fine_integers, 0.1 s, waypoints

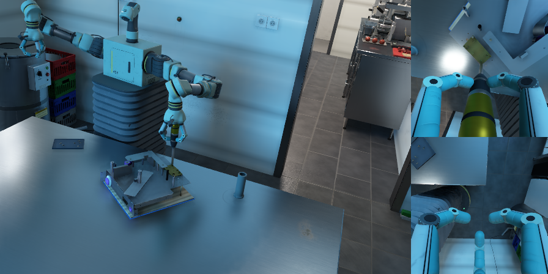R 355 -371 348, 0 0 -100, -34 -94 0, 36, tips 0 -26 133, 23 13 133, -22 13 133. L 413 554 205, 0 6 -100, 77 -64 -4, 29, tips 0 22 132, 18 -10 132, -21 -12 132. Base. Camera 1734 1353 1025, -80 -39 -46, -49 86 11
35519,-37140,34767,-30906,5419,75,3594,0,-2597,13265,2270,1331,13273,-2208,1302,13257,41292,55395,20483,-27964,-13131,-428,2852,0,2207,13165,1770,-952,13170,-2130,-1232,13200,0,0,0

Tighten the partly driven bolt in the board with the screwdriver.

35647,-36975,34776,-30936,5459,134,3701,0,-2683,13271,2342,1365,13273,-2136,1220,13189,41134,55680,20799,-27864,-13075,-311,1457,0,631,12172,-366,242,11391,155,110,11407,-8,53,2
